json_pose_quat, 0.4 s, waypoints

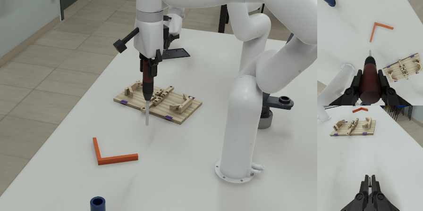R 468 -447 82, 5 80 -60, 98 -15 -13, 6. L 353 334 335, -1 -1 -100, 69 -72 0, 34. Camera 65 1464 896, 19 -84 -51, -97 -24 4
{"right": {"position": [0.468, -0.447, 0.082], "rotation": [0.333, -0.696, -0.561, -0.301], "gripper": 0.006}, "left": {"position": [0.353, 0.334, 0.335], "rotation": [0.001, 0.928, 0.373, -0.004], "gripper": 0.034}}

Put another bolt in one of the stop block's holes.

{"right": {"position": [0.458, -0.352, 0.109], "rotation": [0.327, -0.825, -0.439, -0.138], "gripper": 0.000}, "left": {"position": [0.353, 0.334, 0.336], "rotation": [0.002, 0.928, 0.373, -0.004], "gripper": 0.000}}
